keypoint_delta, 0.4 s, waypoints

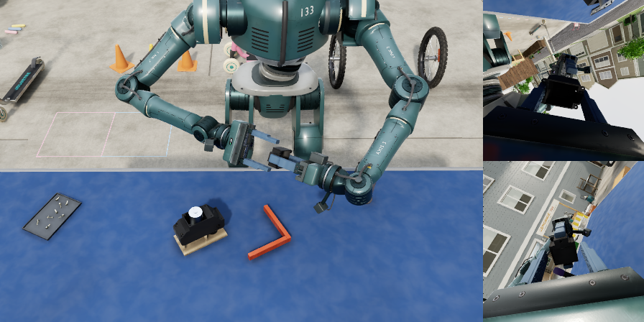R 65 782 777, 82 -9 -57, -28 80 -53, 63. L 93 784 765, -82 9 57, -50 -59 -63, 63. Base. Camera 1035, -1 72 69, 100 1 0

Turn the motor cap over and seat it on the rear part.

R512498490501500499501500499 L500500500503503503498497497
